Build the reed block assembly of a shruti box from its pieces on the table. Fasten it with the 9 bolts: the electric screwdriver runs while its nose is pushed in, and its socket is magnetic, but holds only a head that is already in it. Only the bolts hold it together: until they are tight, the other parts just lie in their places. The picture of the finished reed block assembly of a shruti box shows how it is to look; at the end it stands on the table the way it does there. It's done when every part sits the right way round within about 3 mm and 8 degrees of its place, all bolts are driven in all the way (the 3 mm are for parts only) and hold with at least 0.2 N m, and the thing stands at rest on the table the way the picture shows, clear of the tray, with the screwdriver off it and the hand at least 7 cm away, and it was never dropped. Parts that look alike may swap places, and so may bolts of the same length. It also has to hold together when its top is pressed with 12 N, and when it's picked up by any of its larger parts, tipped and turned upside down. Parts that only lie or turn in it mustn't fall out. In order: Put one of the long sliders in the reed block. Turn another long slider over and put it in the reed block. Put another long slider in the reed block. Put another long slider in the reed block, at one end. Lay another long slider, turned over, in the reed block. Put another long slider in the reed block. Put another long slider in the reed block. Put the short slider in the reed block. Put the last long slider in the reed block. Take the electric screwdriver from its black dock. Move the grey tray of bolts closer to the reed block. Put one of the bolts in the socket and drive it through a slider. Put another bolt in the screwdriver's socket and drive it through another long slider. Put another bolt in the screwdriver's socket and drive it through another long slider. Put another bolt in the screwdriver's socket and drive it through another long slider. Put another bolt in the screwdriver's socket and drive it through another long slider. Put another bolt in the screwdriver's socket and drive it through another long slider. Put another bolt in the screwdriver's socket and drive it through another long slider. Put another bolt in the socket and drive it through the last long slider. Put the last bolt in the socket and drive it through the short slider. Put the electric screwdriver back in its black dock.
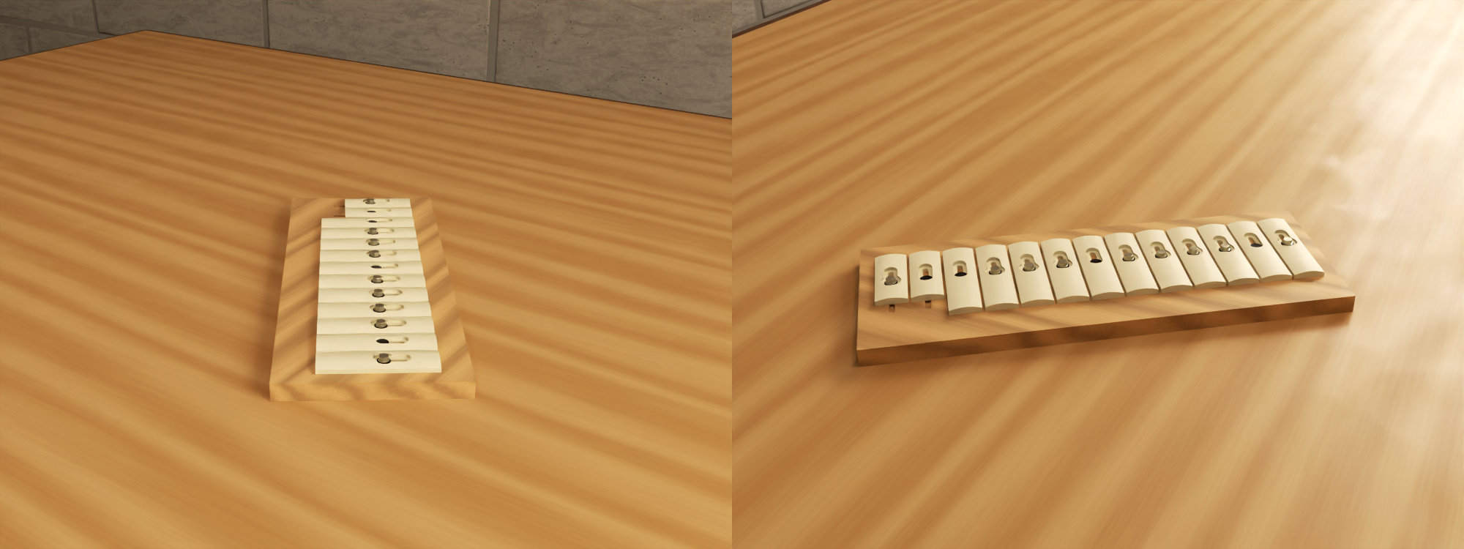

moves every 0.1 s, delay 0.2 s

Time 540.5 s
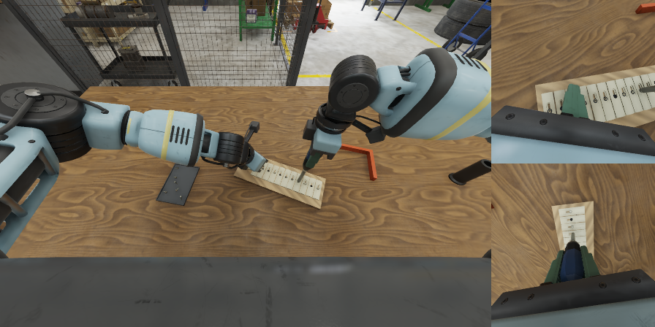C555 R544591314500600501471501404029e613538281 L513620336545578543569500428000e420544297 E500555

hold
hold
hold
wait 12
R500502500
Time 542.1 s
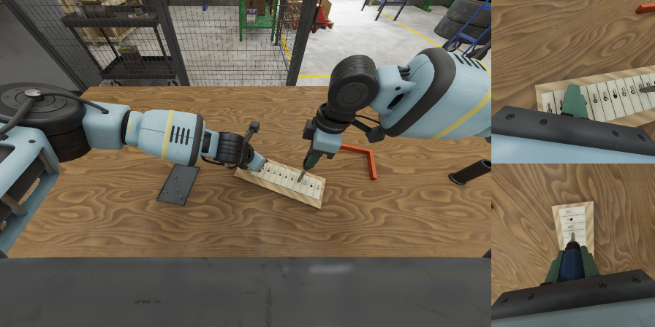C555 R544591314500600500471500404029e613538281 L513620336545578543569500428000e420544297 E500555

R500503500
R500504500
R500504501
R500504501
R500504500
R500504500
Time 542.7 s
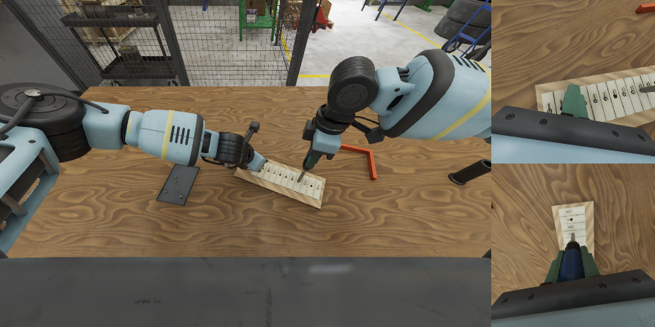C555 R544592314500600500471500404029e613538281 L513620336545578543569500428000e420544297 E500555

hold
R500504501
hold
hold
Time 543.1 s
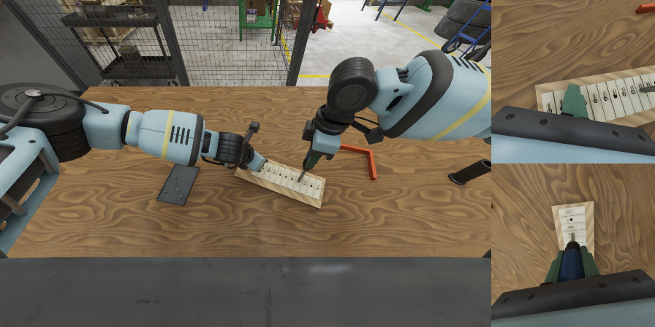C555 R544592314500600500471500404029e613538281 L513620336545578543569500428000e420544297 E500555

hold
Re499524499
R500504500
hold
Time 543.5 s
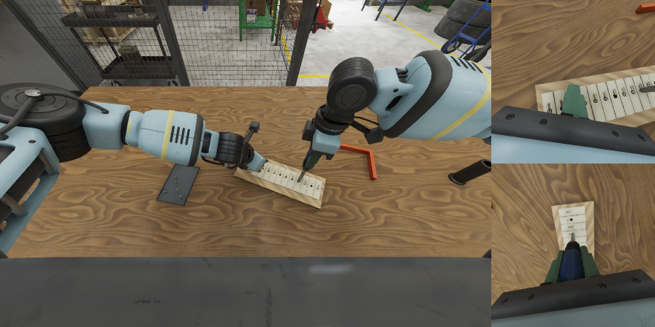C555 R544592315500600500471500404029e613542281 L513620336545578543569500428000e420544297 E500555

hold
R500504501
hold
R500505500
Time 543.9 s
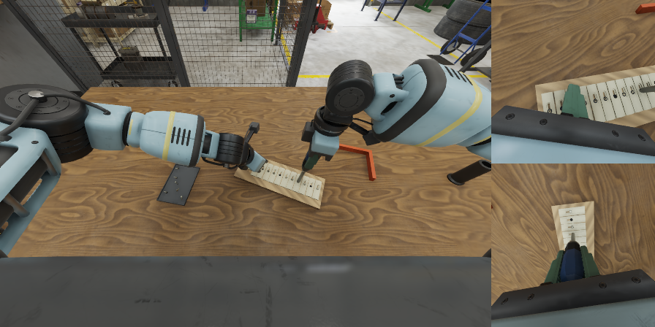C555 R544593315500600500471501404029e613545281 L513621336545578543569500428000e421544297 E500555

hold
hold
hold
hold
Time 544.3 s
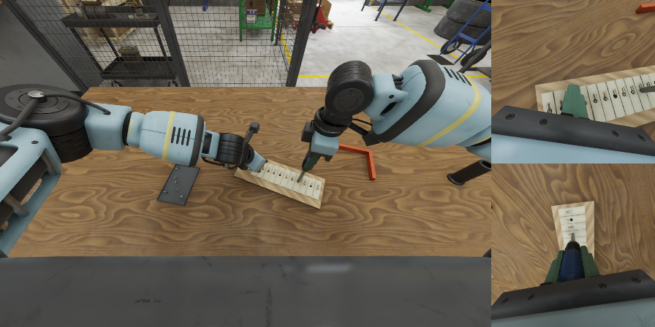C555 R544594315500600500471501404029e613545281 L513621336545578543569500428000e420544297 E500555

R500505501
hold
hold
hold
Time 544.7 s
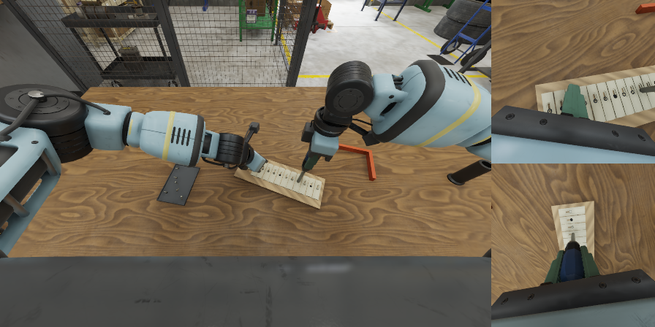C555 R544594315500600500471500404029e613545281 L513621336545578543569500428000e420544297 E500555

hold
R500505500
hold
hold
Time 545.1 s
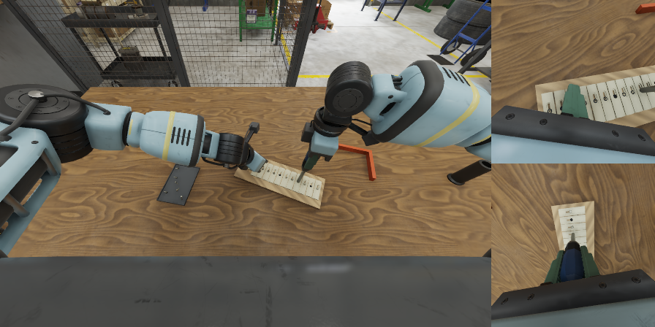C555 R544594315500600500471500404029e613545281 L513621336545578543569500428000e421544297 E500555

hold
hold
hold
R500505501
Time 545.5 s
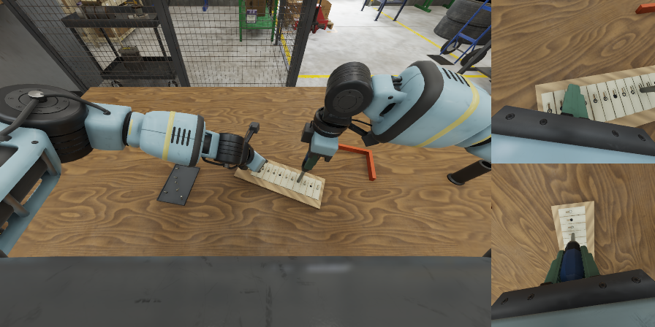C555 R544594315500600500471501404029e613545281 L513621336545578543569500428000e421544297 E500555

hold
hold
hold
hold
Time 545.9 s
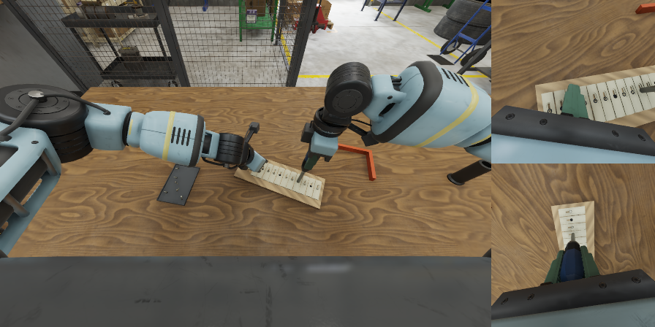C555 R544594315500600500471500404029e613546281 L513621336545578543569500428000e420544297 E500555

hold
hold
hold
hold
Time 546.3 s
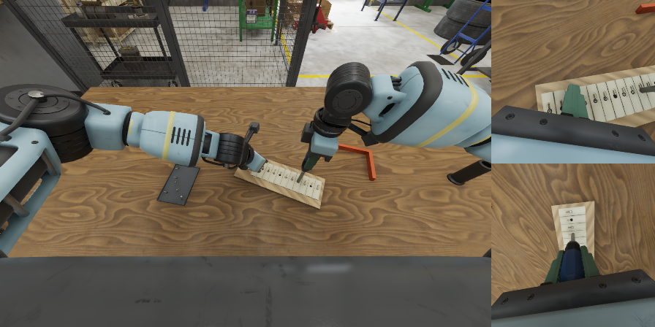C555 R544594315500600500471500404029e613546281 L513621336545578543569500428000e420544297 E500555

R500505500
hold
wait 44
R500496500
R499483499
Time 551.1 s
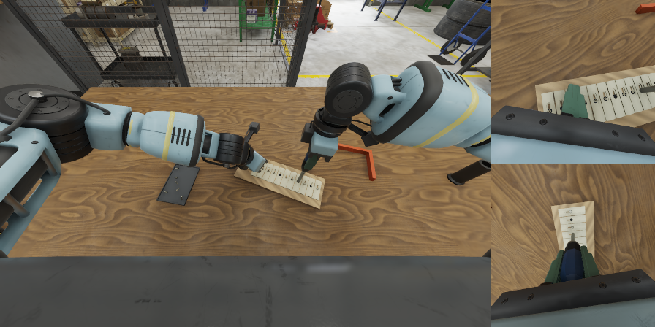C555 R544594315500600500471500404029e613546281 L513621336545578543569500428000e421544297 E500555

R498474499
R496468501
R493466502 L497495500
R489464503e488480509 L493484499499502501507
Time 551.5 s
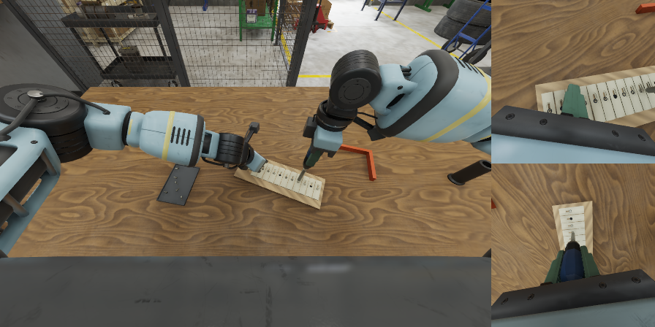C555 R543588314500600500471500404029e612543281 L513621336545578543569500428000e420544297 E500555

R481461504e482474511 L479479496497508504500e485468497
R474460504e476467512 L462484491494514507500
R469461506 L453486491493517509500
R466467506e469468511 L452491489493518510504
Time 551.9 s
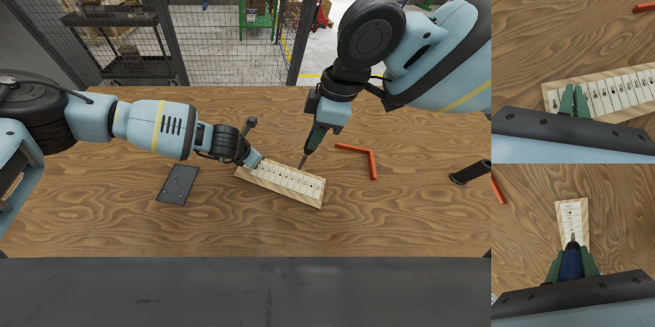C555 R538572315500600500471500404029e607534285 L508615335545581539565500424004e416537296 E500555

R464472507e466468509 L452492489494518511500e469486486
R463479507 L450495488494519511503
R467490505 L448501486494519512500
R473490505 L450497491496519512500
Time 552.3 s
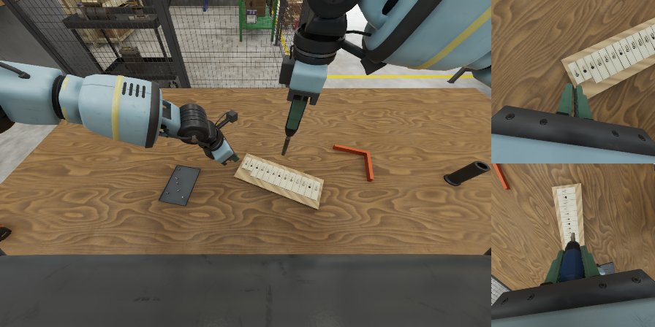C555 R521559319500600500471500404029e589521292 L485613331538591518541501409008e400528290 E500555

R485497503 L450501491497519513500
R495499501 L448503492498519513503
L447506491498518513500
R500499500 L447509489499518513500
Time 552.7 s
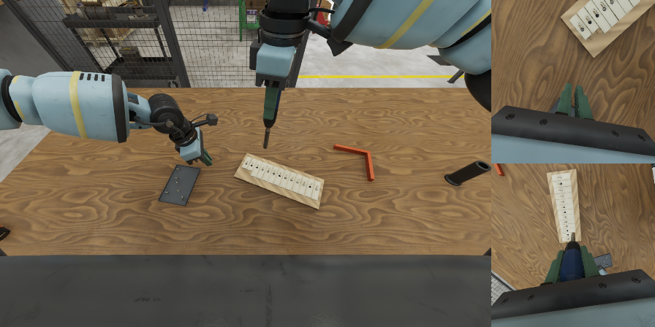C555 R511555321500600500471500404029e581519294 L463612326524597504513501401011e390527284 E500555

L449510489500518512500e479506485
Re500497498 L454510492501516511500
L468513495501511508500e486514490
Re500498499 L485515497501505504504
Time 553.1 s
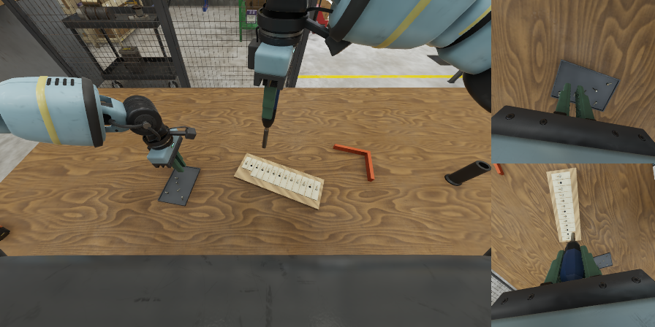C555 R511554320500600500471500404029e581518293 L440615321507600499485500401011e381528277 E500555

L495512498e498508500
L500505501500500501497
hold
hold
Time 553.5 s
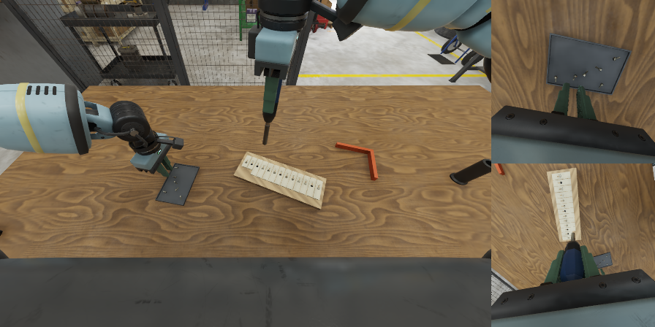C555 R511551320500600501471501404029e581514292 L434617320502600500478501402015e379528275 E500555

L500500499
hold
hold
hold
